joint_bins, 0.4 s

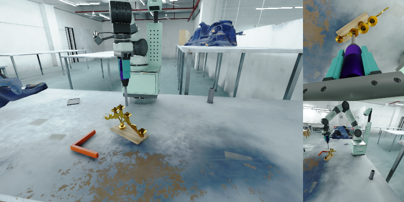R joints 20 29 36 107 -22 50 -103, 452 28 284, 0 0 -100, -78 -63 0, 36. Camera 1032 231 401, -92 -14 -36, -15 99 0

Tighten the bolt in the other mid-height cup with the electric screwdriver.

124 136 123 133 121 116 133 70
